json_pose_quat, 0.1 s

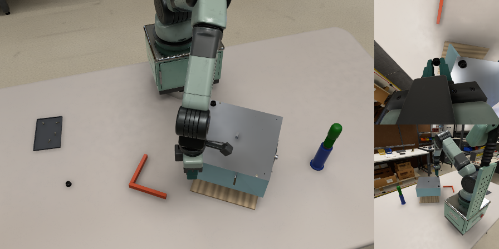R 542 -125 202, -1 0 -100, -97 24 1, 18. Camera 1046 -285 1085, -60 17 -78, 27 96 0
{"arm": {"position": [0.542, -0.125, 0.202], "rotation": [0.001, 0.616, -0.788, -0.003], "gripper": 0.018}}

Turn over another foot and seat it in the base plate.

{"arm": {"position": [0.564, -0.077, 0.224], "rotation": [0.001, 0.619, -0.785, -0.002], "gripper": 0.015}}
